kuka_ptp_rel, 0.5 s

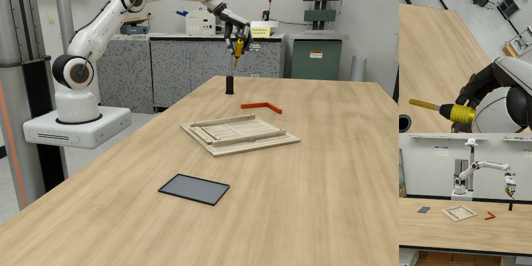R joints -58 39 53 -52 74 22, 554 602 985, 8 -13 -99, 93 36 3, 26, tips 22 42 177, 34 91 178, 9 88 178, -15 62 79, -32 60 72. Torso joints 380. Base. Camera 859 -1033 1167, -28 90 -34, 96 29 -1

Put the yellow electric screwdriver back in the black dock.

PTP_REL {A1 -3.40, A2 -3.31, A3 7.31, A4 -4.07, A5 -9.55, A6 -7.25}
GRIP(10.6)
